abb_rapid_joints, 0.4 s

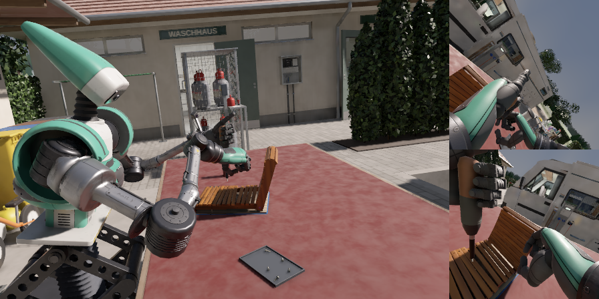R joints 69 28 -65 119 20 -72 75, 527 71 160, 26 39 -88, 93 13 33, 0, tips 17 36 106, 18 58 108, 6 43 74, -10 40 66, -21 39 59. L joints 13 46 1 123 121 -29 31, 495 138 301, 0 -98 18, -99 -2 -10, 0, tips 66 -95 79, 21 -45 79, 5 -43 78, -11 -36 74, -28 -42 75. Torso joints 177. Base. Camera 361 -936 481, 11 97 -22, 99 -14 -9
T_ROB_R: MoveAbsJ [68.7,28.1,-64.6,119.3,20.3,-72.1,75.2], vmax, fine, tool0;
T_ROB_R: g_MoveTo 0.0;
T_ROB_R: Set_thumb [17.4,35.9,106.0];
T_ROB_R: Set_index [18.5,58.4,107.7];
T_ROB_R: Set_middle [6.4,43.2,74.2];
T_ROB_R: Set_ring [-10.0,39.8,65.9];
T_ROB_R: Set_little [-21.5,38.8,59.4];
T_ROB_L: MoveAbsJ [13.2,45.6,1.3,123.1,121.1,-29.2,30.8], vmax, fine, tool0;
T_ROB_L: g_MoveTo 0.0;
T_ROB_L: Set_thumb [66.4,-95.1,79.4];
T_ROB_L: Set_index [21.5,-45.0,78.6];
T_ROB_L: Set_middle [4.6,-42.5,77.7];
T_ROB_L: Set_ring [-11.2,-35.8,73.6];
T_ROB_L: Set_little [-28.5,-42.5,74.8];
Set_torso [177.0];
Set_base [0.0,0.0,0.0];

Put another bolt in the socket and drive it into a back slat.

T_ROB_R: MoveAbsJ [77.0,11.8,-78.2,105.3,7.1,-82.0,72.3], vmax, fine, tool0;
T_ROB_R: Set_index [18.5,58.2,107.6];
T_ROB_R: Set_middle [6.3,43.4,73.7];
T_ROB_R: Set_ring [-10.1,39.7,65.9];
T_ROB_R: Set_little [-21.3,38.7,59.5];
T_ROB_L: MoveAbsJ [2.1,46.4,13.0,123.4,120.5,-27.1,27.3], vmax, fine, tool0;
T_ROB_L: g_MoveTo 0.2;
T_ROB_L: Set_thumb [64.9,-95.8,79.3];
T_ROB_L: Set_index [21.5,-44.5,75.2];
T_ROB_L: Set_middle [4.9,-43.3,74.6];
T_ROB_L: Set_ring [-11.2,-36.7,69.8];
T_ROB_L: Set_little [-28.6,-42.4,73.6];
Set_base [-0.1,-0.1,0.0];
